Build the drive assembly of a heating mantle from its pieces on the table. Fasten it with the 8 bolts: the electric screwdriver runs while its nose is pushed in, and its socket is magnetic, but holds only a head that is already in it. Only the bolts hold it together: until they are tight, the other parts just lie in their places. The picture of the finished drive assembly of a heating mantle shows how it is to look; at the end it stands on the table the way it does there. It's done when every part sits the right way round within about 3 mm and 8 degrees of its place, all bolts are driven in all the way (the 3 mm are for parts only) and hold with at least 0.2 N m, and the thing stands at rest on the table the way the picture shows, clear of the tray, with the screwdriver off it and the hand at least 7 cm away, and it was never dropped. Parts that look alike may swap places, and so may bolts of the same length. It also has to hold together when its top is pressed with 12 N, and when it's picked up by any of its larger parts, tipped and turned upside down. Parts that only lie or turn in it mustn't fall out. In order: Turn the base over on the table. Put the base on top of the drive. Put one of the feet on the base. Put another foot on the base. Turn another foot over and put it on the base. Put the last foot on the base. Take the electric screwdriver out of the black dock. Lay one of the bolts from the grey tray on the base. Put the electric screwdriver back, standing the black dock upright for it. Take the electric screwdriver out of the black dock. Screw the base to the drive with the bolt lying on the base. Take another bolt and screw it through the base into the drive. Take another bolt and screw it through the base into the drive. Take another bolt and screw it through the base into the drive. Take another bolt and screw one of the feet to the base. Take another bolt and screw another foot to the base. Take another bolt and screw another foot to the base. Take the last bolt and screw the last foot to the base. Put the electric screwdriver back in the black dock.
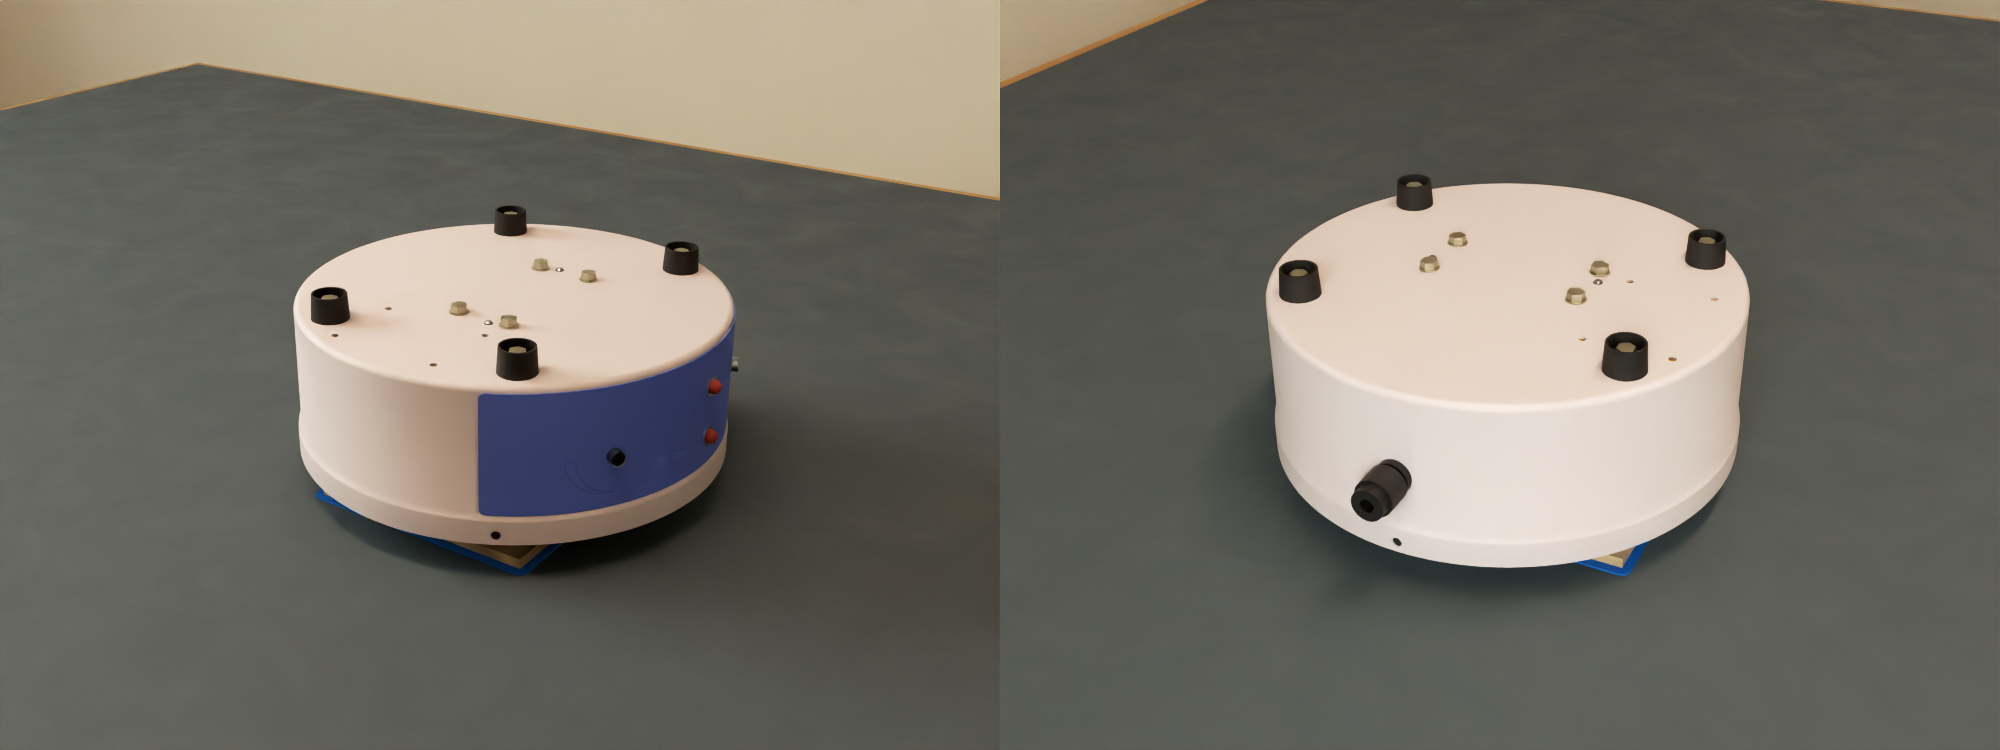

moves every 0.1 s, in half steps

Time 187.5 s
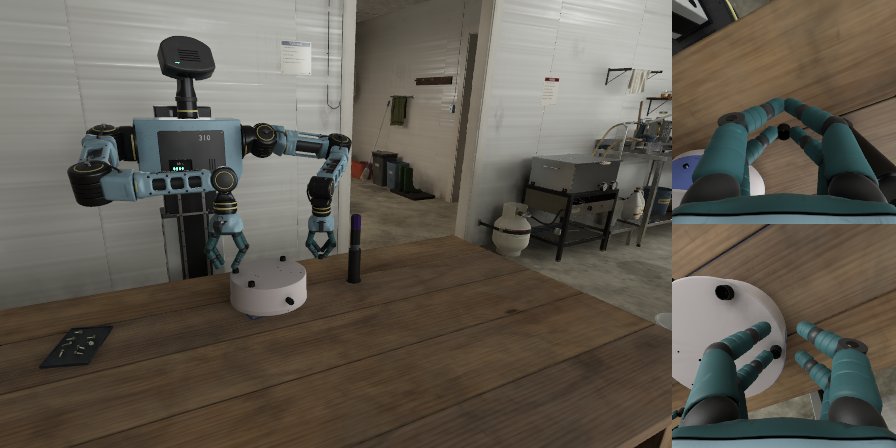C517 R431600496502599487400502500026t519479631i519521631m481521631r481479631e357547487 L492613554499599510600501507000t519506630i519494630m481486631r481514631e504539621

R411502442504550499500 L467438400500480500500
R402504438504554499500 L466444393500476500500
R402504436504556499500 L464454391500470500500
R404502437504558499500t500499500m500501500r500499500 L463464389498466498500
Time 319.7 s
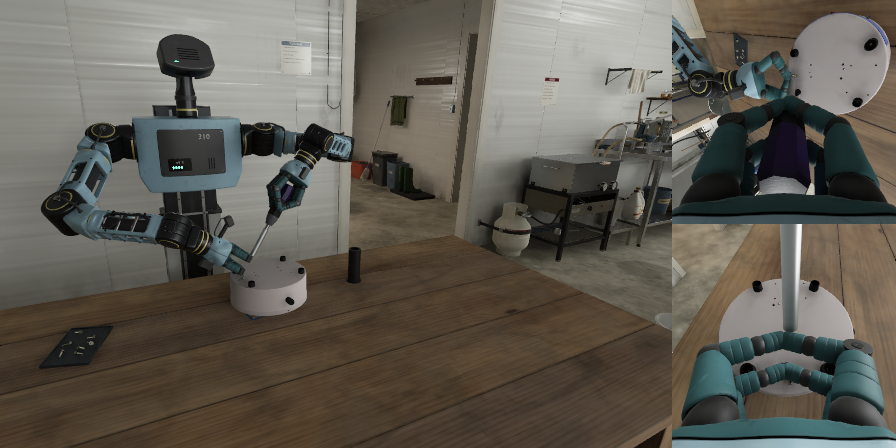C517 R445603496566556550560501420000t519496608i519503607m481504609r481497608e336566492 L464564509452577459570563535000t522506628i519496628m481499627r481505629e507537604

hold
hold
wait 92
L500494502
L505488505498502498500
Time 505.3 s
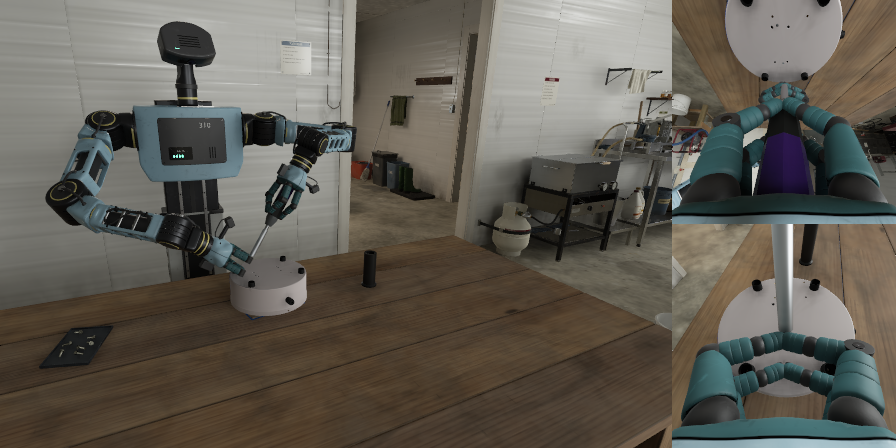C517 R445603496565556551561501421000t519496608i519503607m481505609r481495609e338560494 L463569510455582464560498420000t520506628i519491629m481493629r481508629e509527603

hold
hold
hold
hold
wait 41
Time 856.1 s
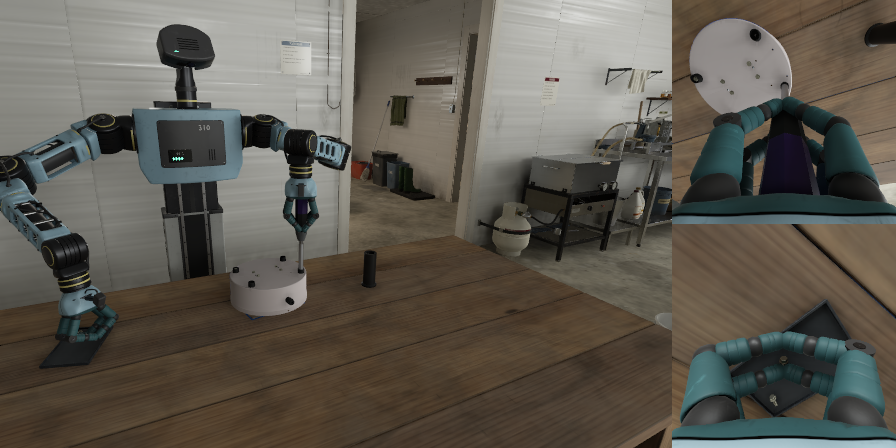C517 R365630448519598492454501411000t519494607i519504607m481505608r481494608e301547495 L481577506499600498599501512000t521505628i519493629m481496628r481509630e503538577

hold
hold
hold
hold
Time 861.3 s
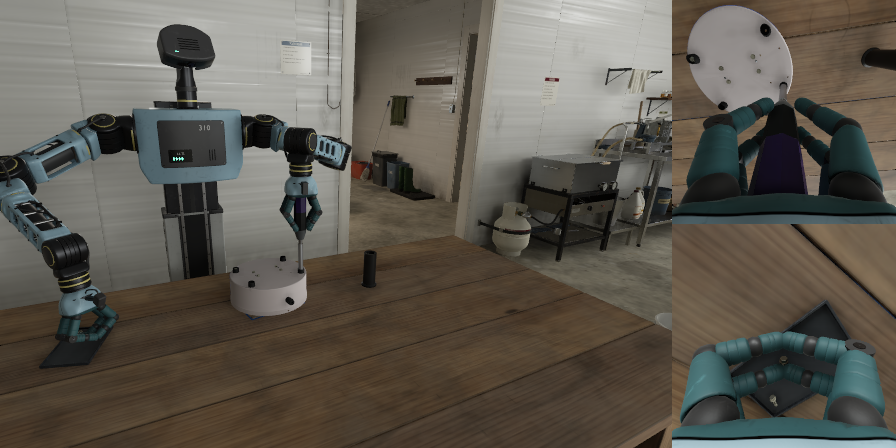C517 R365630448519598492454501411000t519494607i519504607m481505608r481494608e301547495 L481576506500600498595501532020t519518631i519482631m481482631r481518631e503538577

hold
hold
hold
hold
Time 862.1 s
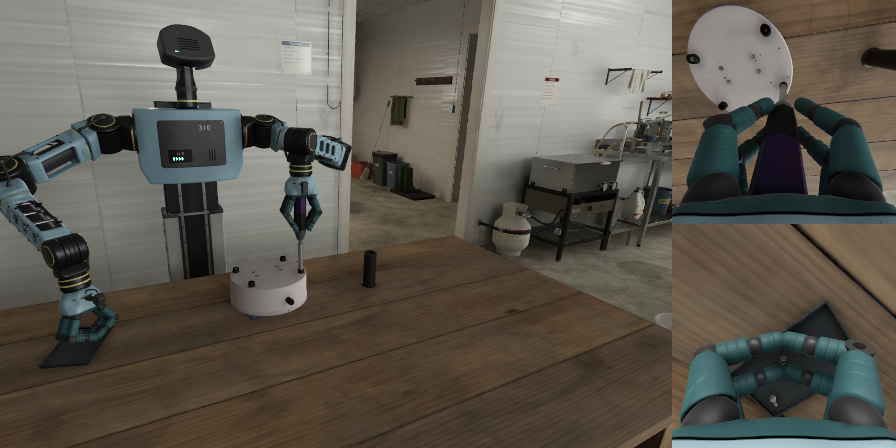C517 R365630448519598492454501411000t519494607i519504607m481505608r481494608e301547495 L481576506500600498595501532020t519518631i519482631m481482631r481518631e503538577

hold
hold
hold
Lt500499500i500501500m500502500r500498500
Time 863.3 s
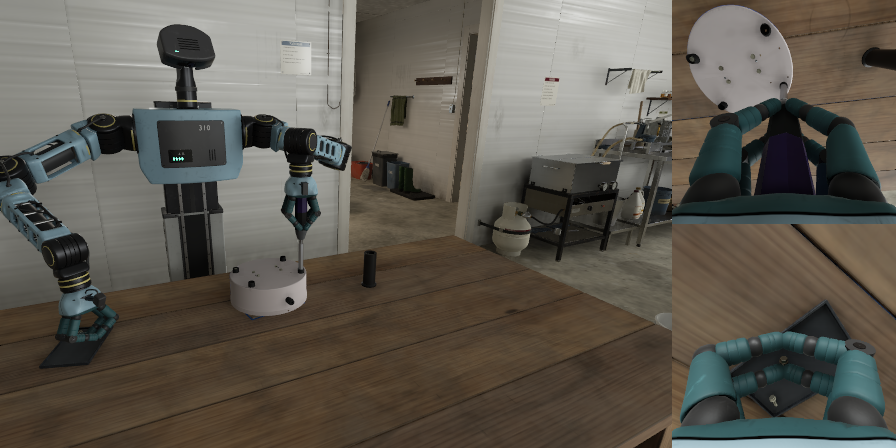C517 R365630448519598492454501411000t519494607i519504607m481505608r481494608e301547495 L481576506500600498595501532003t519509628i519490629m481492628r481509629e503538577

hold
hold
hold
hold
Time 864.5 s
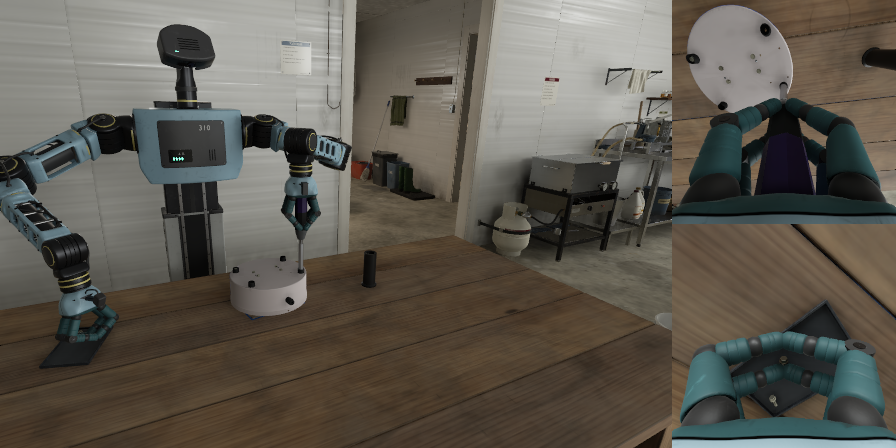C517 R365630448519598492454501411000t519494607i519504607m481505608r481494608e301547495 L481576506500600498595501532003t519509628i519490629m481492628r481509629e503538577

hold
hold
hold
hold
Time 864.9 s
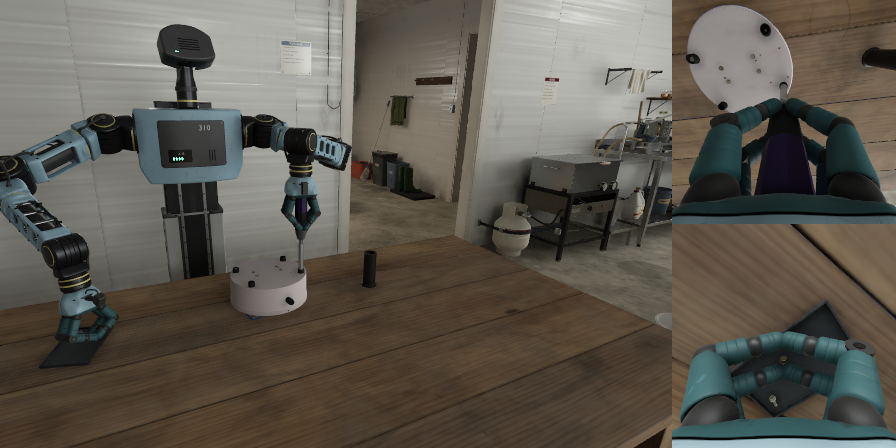C517 R365630448519598492454501411000t519494607i519504607m481505608r481494608e301547495 L481576506500600498595501532003t519509628i519490629m481492628r481509629e503538577

hold
hold
hold
hold
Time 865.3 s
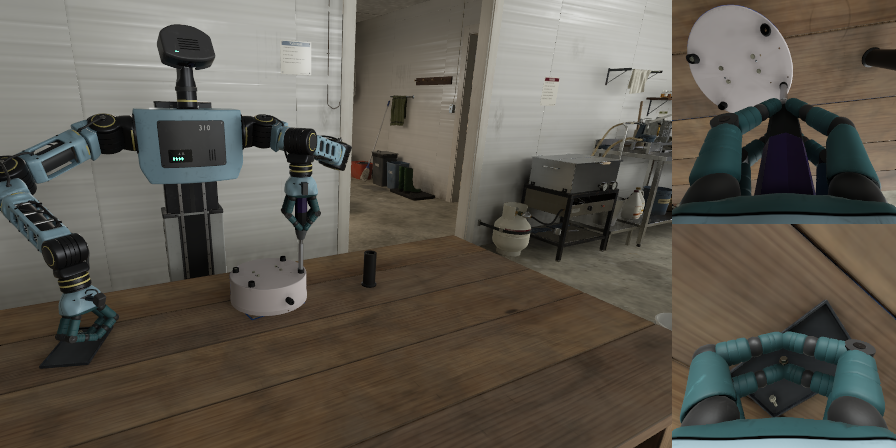C517 R365630448519598492454501411000t519494607i519504607m481505608r481494608e301547495 L481576506500600498595501532003t519509628i519490629m481492628r481509629e503538577

hold
hold
hold
hold
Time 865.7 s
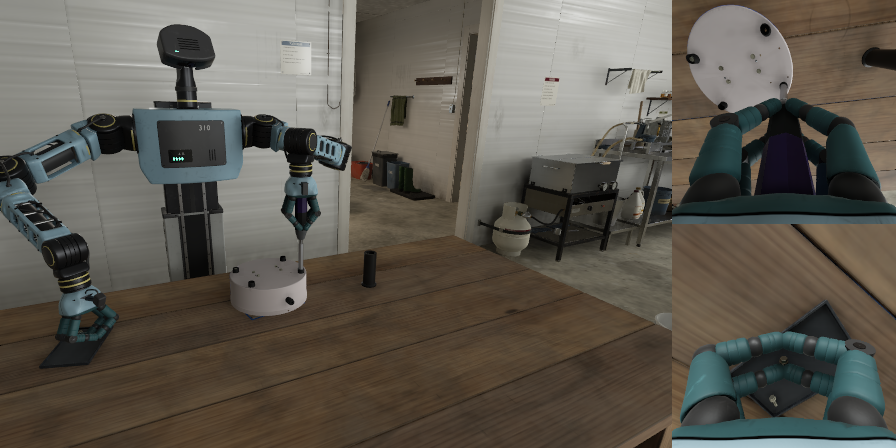C517 R365630448519598492454501411000t519494607i519504607m481505608r481494608e301547495 L481576506500600498595501532003t519509628i519490629m481492628r481509629e503538577

hold
hold
hold
hold
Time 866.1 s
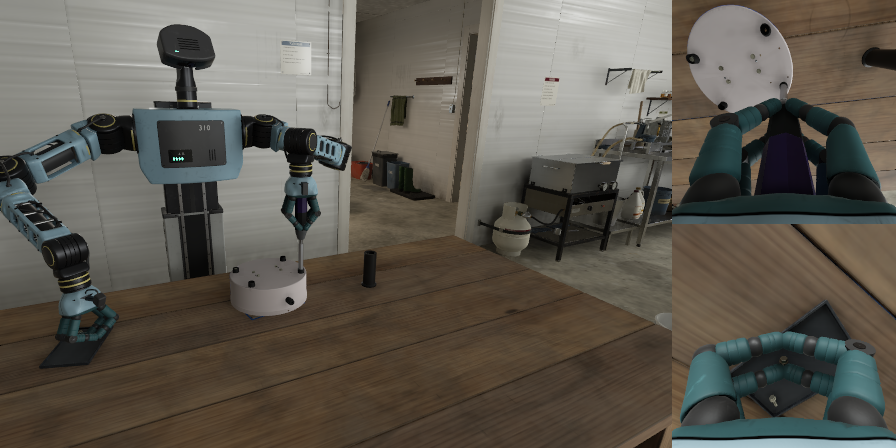C517 R365630448519598492454501411000t519494607i519504607m481505608r481494608e301547495 L481576506500600498595501532003t519509628i519490629m481492628r481509629e503538577

hold
hold
hold
hold
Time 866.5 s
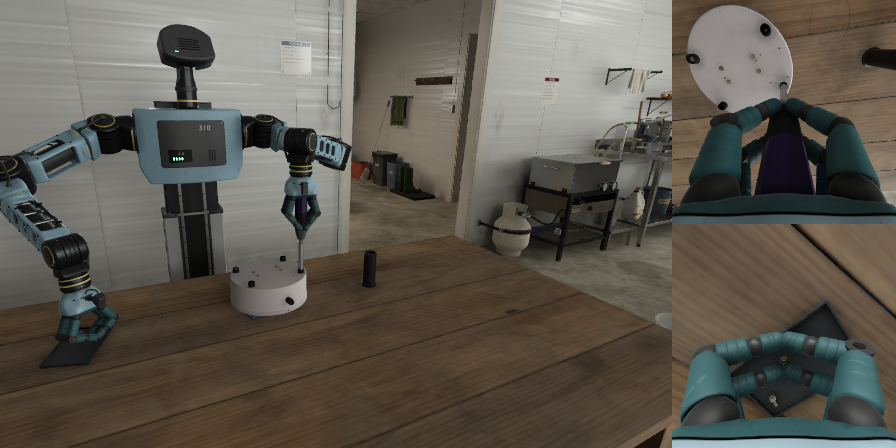C517 R365630448519598492454501411000t519494607i519504607m481505608r481494608e301547495 L481576506500600498595501532003t519509628i519490629m481492628r481509629e503538577

hold
R503496505 L500494502
R514486511500494500500 L498478502e501484494
R530474522500488502500 L495460505e503470494
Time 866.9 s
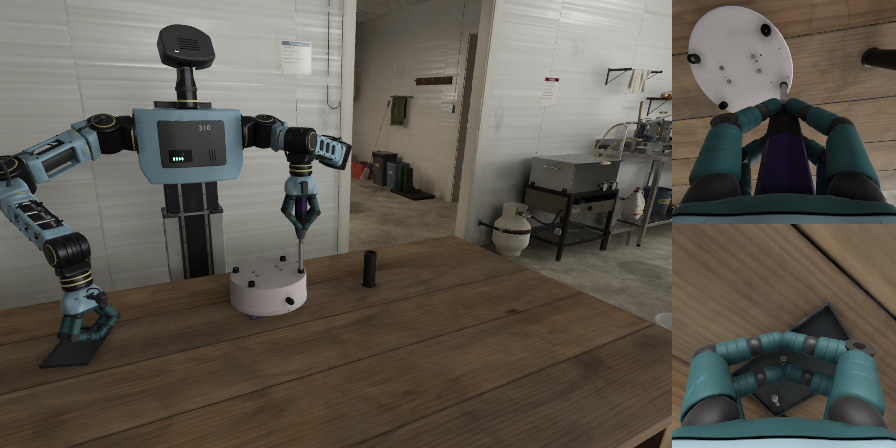C517 R366630449519598492454501411000t519494607i519504607m481505608r481494608e301546495 L481576506500600499595501532003t519509628i519490629m481492629r481509629e503538577

R552456537500478502500 L488446518500494500500e508458502
R570442548502472502500 L479446533500490500500e512456512
R583434553502466502500 L472450550500484500500e515456525
R591434554502464502500 L469456555500482500500
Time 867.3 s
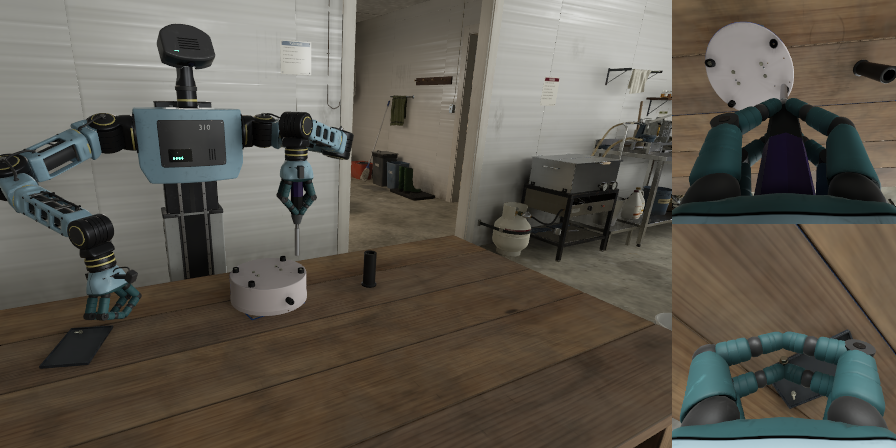C517 R379619457518598496472501404000t519494607i519504607m481505608r481494608e304545493 L477566511500600498592500539002t519509628i519490629m481492628r481509629e505530579

R593440557502462502500 L472466550500482500500
R597448558502460502500 L481476537500486500500
R599458558502456502500 L488486520
R601464558500452502500
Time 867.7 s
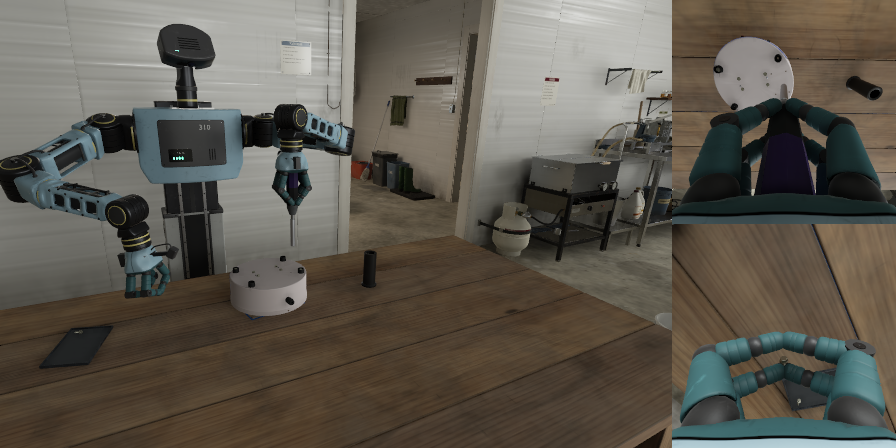C517 R396611466517599501497501400000t519494607i519504607m481505608r481494608e315545488 L474562517501600498589500545002t519509628i519490629m481492628r481509629e506528583

R600470560500450500500
R600474562502450498500
R602478565502452498500
R603480565502452498500
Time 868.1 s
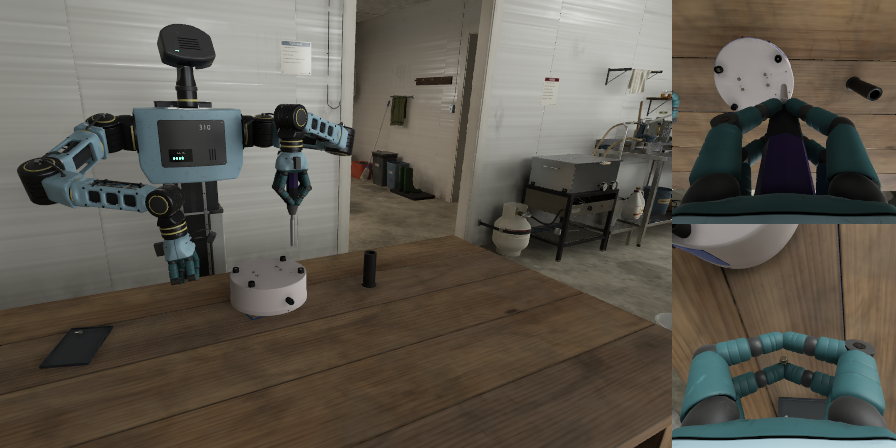C517 R415606477516598507527502404000t519494607i519504607m481505608r481494608e330545486 L474562517501600498589500545002t519509628i519490629m481492628r481509629e506528583

R602482561501452496500
R599484554501452496500
R596488553501458496500
R588496552501468496500
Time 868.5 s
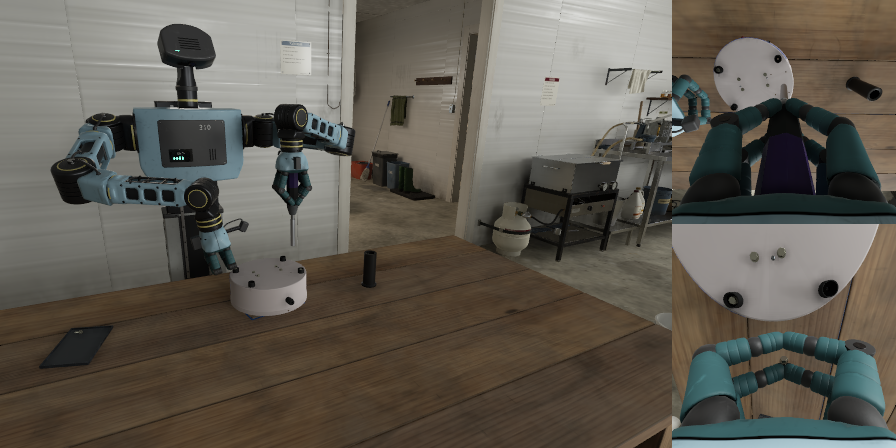C517 R431604485514598512551503414000t519494607i519504607m481505608r481495608e348545487 L474562517501600498589500545002t519509628i519490629m481492628r481509629e506528583

R576508551501478496500
R559518544499486496500
R535522529
R515520515498496498500
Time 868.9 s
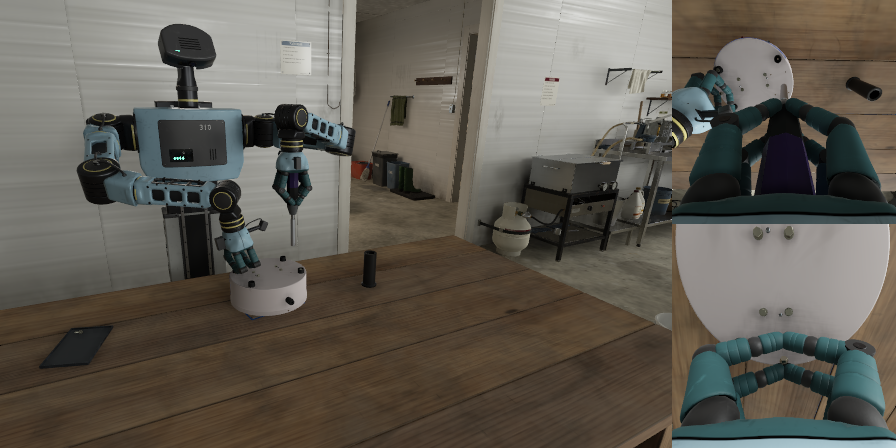C517 R443607493514598513560502420000t519494607i519504607m481505608r481495608e360546491 L474562517500600498589500545002t519509628i519490629m481492628r481509629e506528583

R503518505
R501516504
R501518504
R501516504t500506495i500490491m500490491r500510491
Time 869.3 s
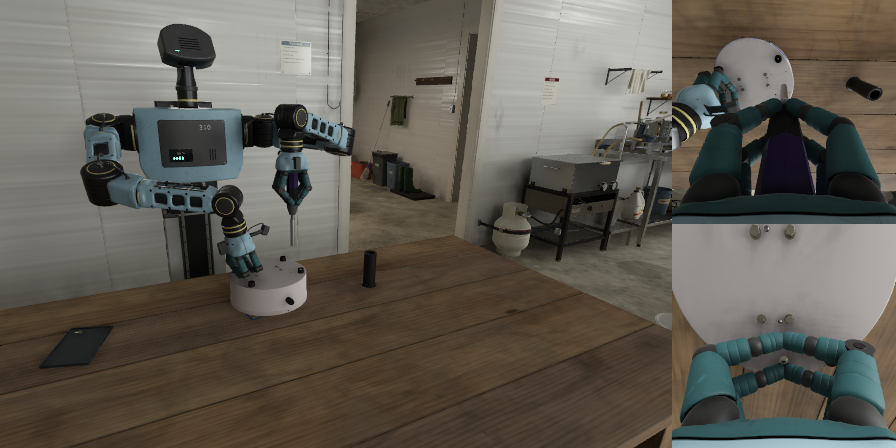C517 R444610493515598513561502420000t519494607i519504607m481505608r481495608e361547492 L474562517500600498589500545002t519509628i519490629m481492628r481509629e506528583

Rt500502497i500495495m500495495r500505495
R498504502t500496500i500504499m500504499r500497499
Rt500492502i500509502m500509502r500492502
Ri500509502m500510502r500491502
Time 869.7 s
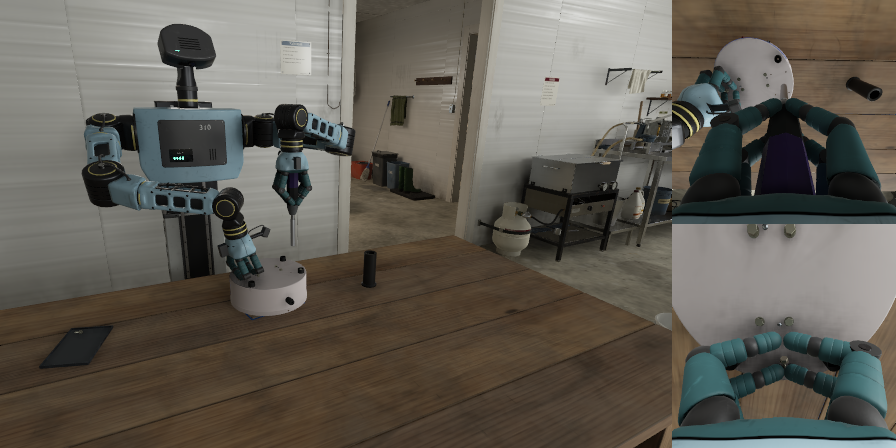C517 R444612493515598513561502420004t519489608i519509608m481510608r481491608e362548493 L474562517500600498589500545002t519509628i519490629m481492628r481509629e506528583

Rm500507502
Rm500503501r500497501
Rr500498501
R494498499
R485498493
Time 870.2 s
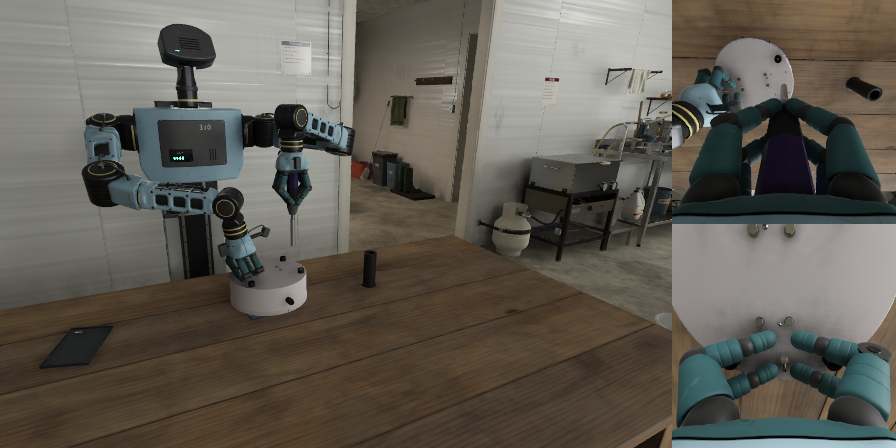C517 R444611493515598513561502420012t519486609i519514609m481514609r481486609e362547493 L474562517500600498589500545002t519509628i519490629m481492628r481509629e506528583

R472496484
R466496477
R464498475
R469504480
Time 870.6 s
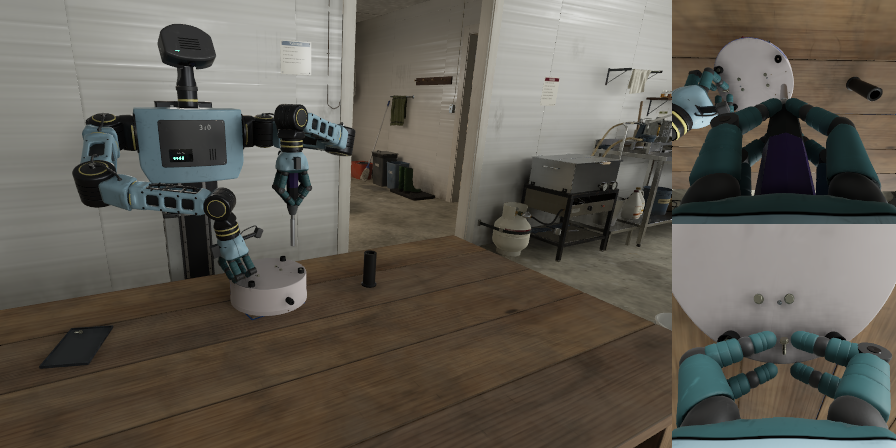C517 R439611490515598513561501420012t519486609i519514609m481514609r481485609e357547491 L474562517500600498589500545002t519509628i519490629m481492628r481509629e506528583

R476506485
R487506493r500501500
hold
hold
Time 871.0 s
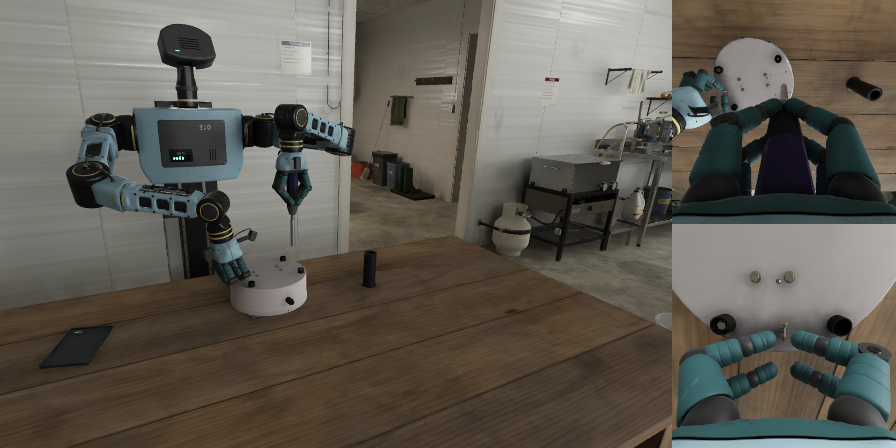C517 R437612488515598513561502420012t519486609i519514609m481514609r481486609e354548490 L474562517500600498589500545002t519509628i519490629m481492628r481509629e506528583

hold
hold
hold
hold
hold
hold
R496498501
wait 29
R498500502t500501500i500499500m500499500
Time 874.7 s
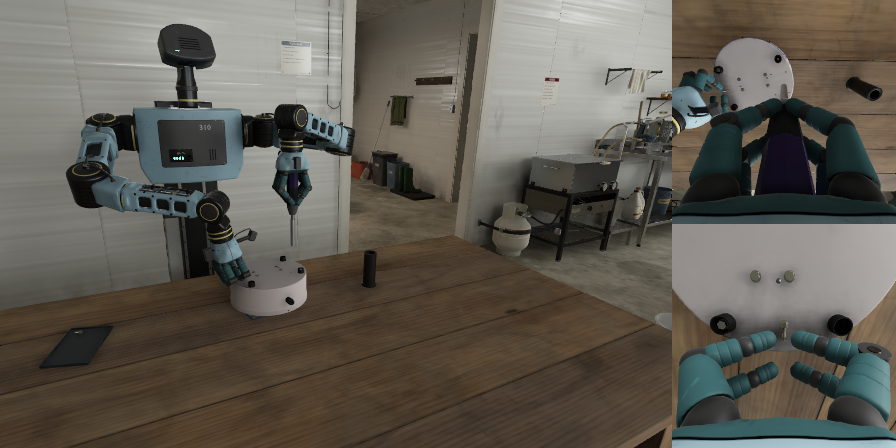C517 R437612488515598513561502420012t519486609i519514609m481514609r481486609e354548490 L474562517500600498589500545002t519509628i519490629m481492628r481509629e506528583

R499502504500504498500
R501506504
R499506504
R500506502
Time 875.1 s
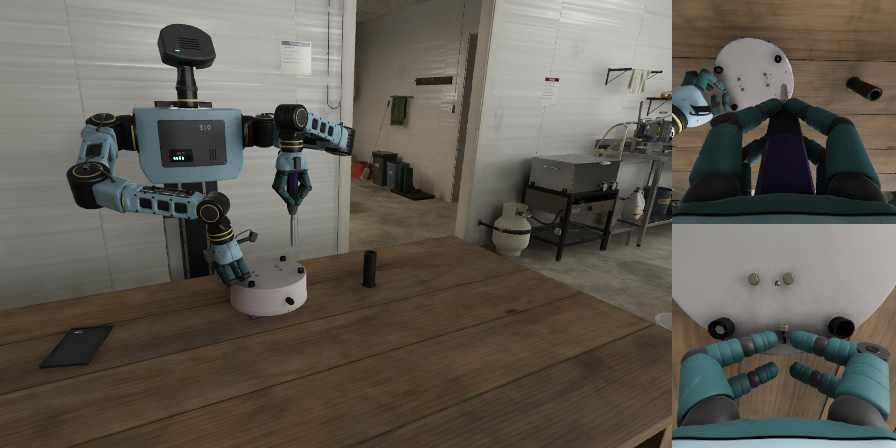C517 R437613488516598513559501419010t519487609i519513609m481513609r481486609e354548490 L474562517500600498589500545002t519509628i519490629m481492628r481509629e506528583

R498504502
L498498502
R498500502
Rt500504501i500496501m500495500r500505500
hold
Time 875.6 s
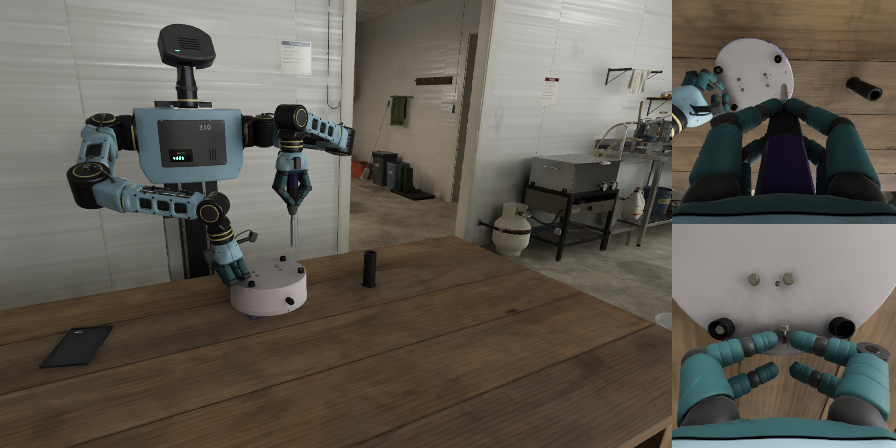C517 R437613488516598513559501419008t519488609i519512609m481512609r481487609e354548490 L474562517500600498589500545002t519509628i519490629m481492628r481509629e506528583

Rt500505500i500495500m500495500r500505500
Rt500505500i500495500m500495500r500505500
Rt500505500i500495500m500495500r500505500
Rt500501499i500498499m500497498r500503498
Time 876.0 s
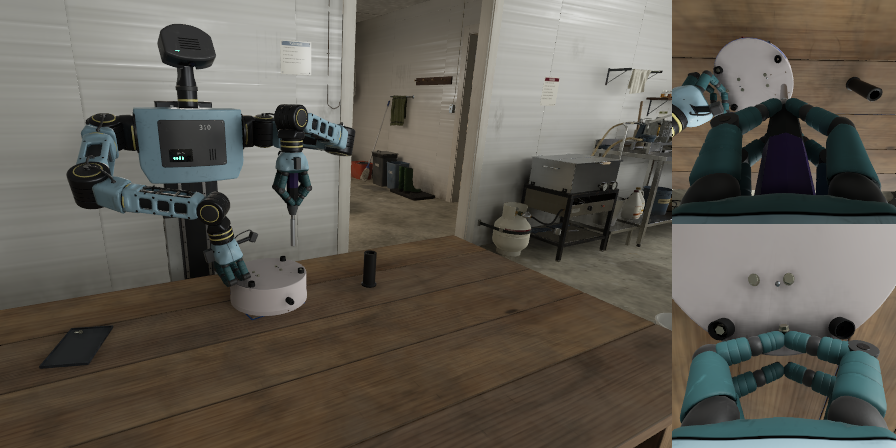C517 R437613488516598513559501419000t519494609i519507609m481507609r481493610e354548490 L474562517500600498589500545002t519509628i519490629m481492628r481509629e506528583

Rt500501499i500497498m500497497r500503497
Rt500501498i500497497
R498498502t500503499i500496498m500496497r500505497
Rm500496498
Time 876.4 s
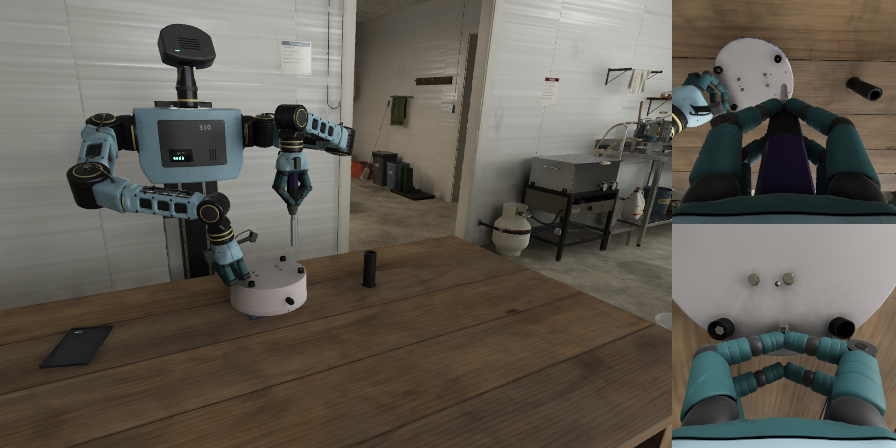C517 R437613488516598513559501419000t519495608i519506608m481506608r481494609e354548490 L474562517500600498589500545002t519509628i519490629m481492628r481509629e506528583

Re505490497
Ri500496498m500495497r500505497
Rt500503498i500495497
Ri500494496m500494496r500506496
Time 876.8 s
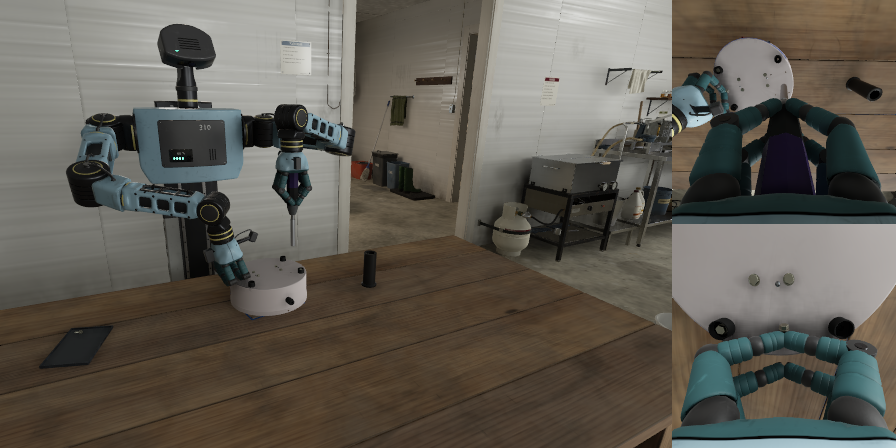C517 R437613488516598513559501419000t519495609i519506608m481506608r481494609e354547490 L474562517500600498589500545002t519509628i519490629m481492628r481509629e506528583

Rt500504497m500493495r500507495
Ri500493495
Rm500492495
Rt500505496i500492494m500492494r500508494
Rr500509493
Ri500491493m500491493
Rt500506496
Rt500506495i500490492m500490492r500510492
R496494501t500507495
R496490501t500507494i500489491m500489491r500511491
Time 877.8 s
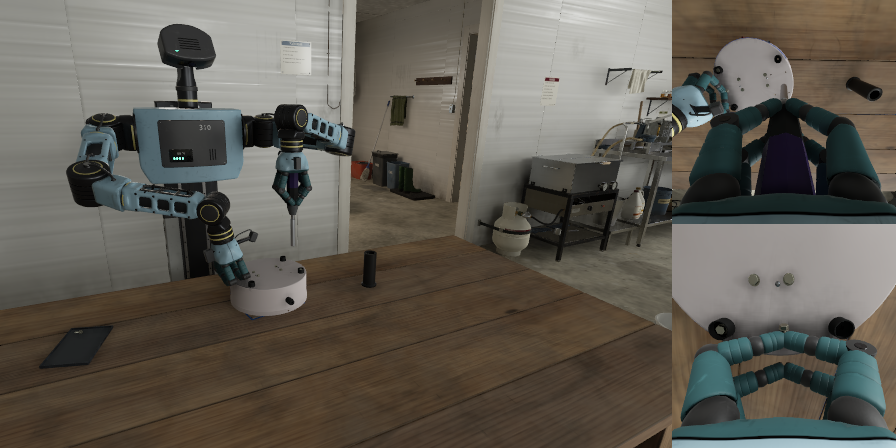C517 R437613488516598513559501419000t519495608i519505608m481505608r481495609e354547490 L474562517500600498589500545002t519509628i519490629m481492628r481509629e506528583

R496482501r500512490
R496480501t500508494i500488490m500488490
R496484501t500508493r500513489
Ri500487489m500487489
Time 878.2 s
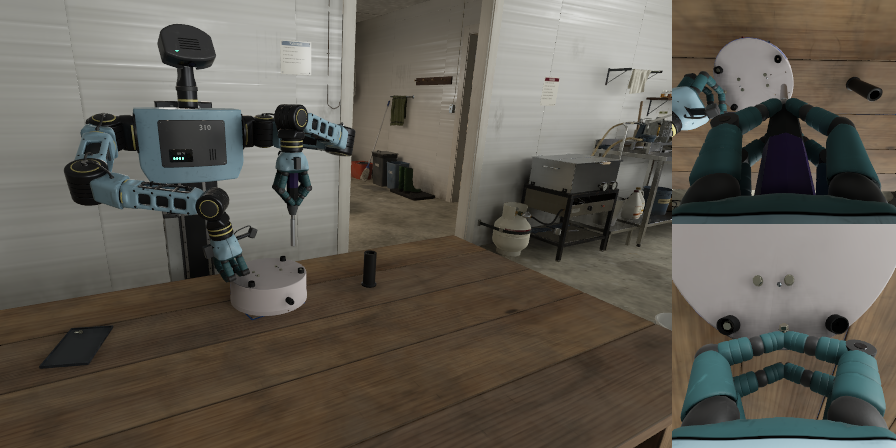C517 R437610488516598513559501419000t519495608i519505608m481505608r481495609e354546489 L474562517500600498589500545002t519509628i519490629m481492628r481509629e506528583

Rm500487488r500514488
Rt500509492i500486488m500486488
Ri500486487m500486487r500514487
Ri500485487
R498496502503500496500 L496496501497500504500
R501488504511500486500 L494494499491500513500
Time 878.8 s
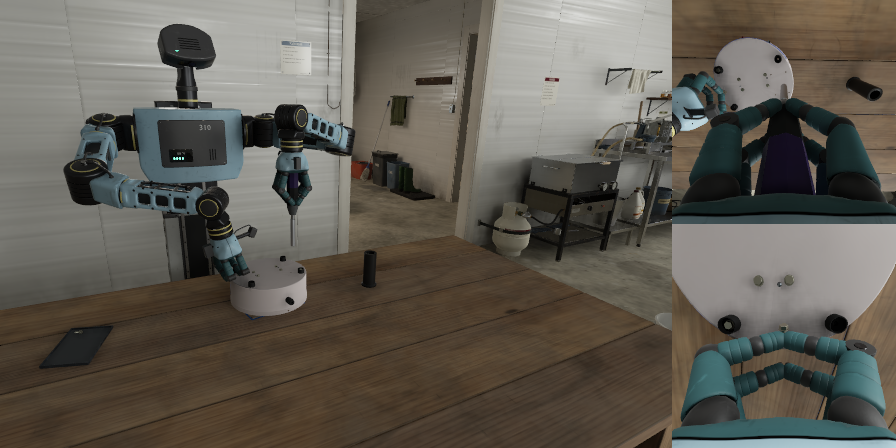C517 R437610488516598514559501419000t519495609i519505608m481505608r481495608e354546489 L474562517500600498589501545002t519509628i519490629m481492628r481509629e506528583

R505480507519500473500t500510491r500515486 L491492496483498523500
R510476512528500461500 L487490495475498532500
R515478515534500454500 L485488495472498537500
R519480518536498450500 L485488495472498539500
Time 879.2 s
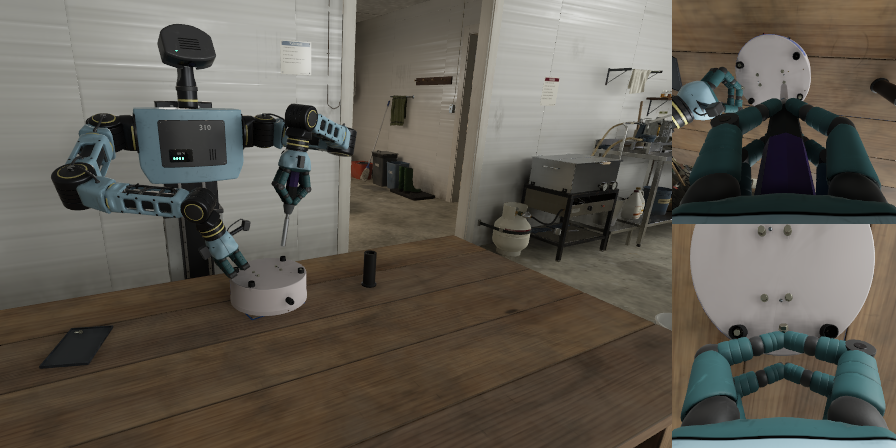C517 R439607490535590528560502420000t519495608i519505608m481505608r481495608e346549488 L472561516483597485587522545002t519509628i519490629m481493628r481508629e508529591

R521482518538498450500 L487490493472498541500
R521482518536500450500 L487492493470498541500
R517484520534500454500 L487496493472498537500
R513486515526500462500 L485502491480498529500
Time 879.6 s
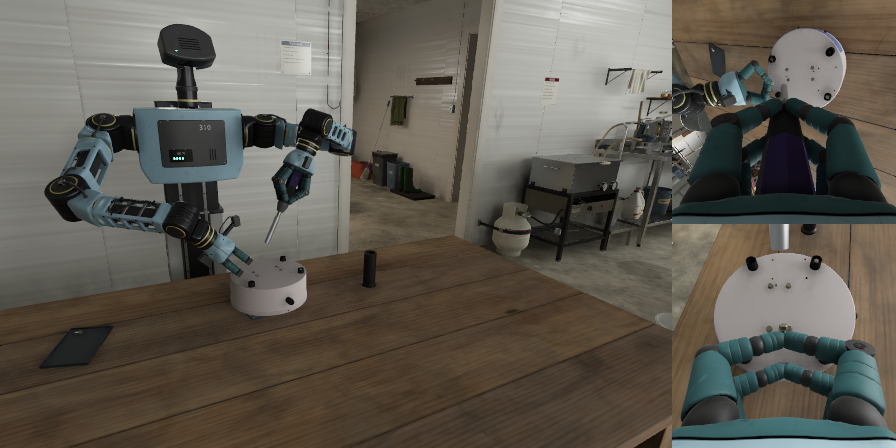C517 R444604494555571544561502420000t519495608i519505608m481505608r481495608e340558492 L469560514463588471579546540002t519509628i519491629m481493628r481508629e509530602

R508490510519500473500 L485506491488498518500
L489506494
R499498504505500493500
hold
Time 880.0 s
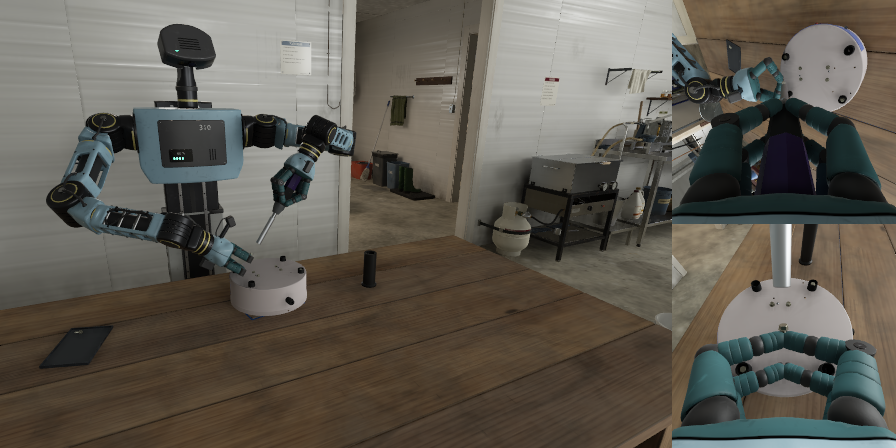C517 R446603495565557551561501421000t519495608i519505608m481505608r481495608e339562494 L468561512454582465573557538002t519509628i519491629m481493628r481508629e508531604

L497496504498500500500
hold
hold
hold
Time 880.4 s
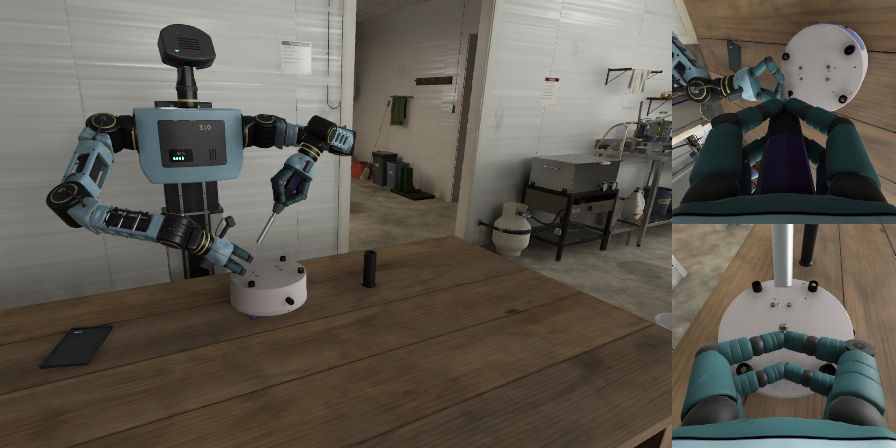C517 R446603496565556551561501421000t519495608i519505608m481505608r481495608e339562494 L468561513454581464573557537002t519509628i519491629m481493628r481508629e508531605

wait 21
L494502499
L489510496
L485516495
L483516495
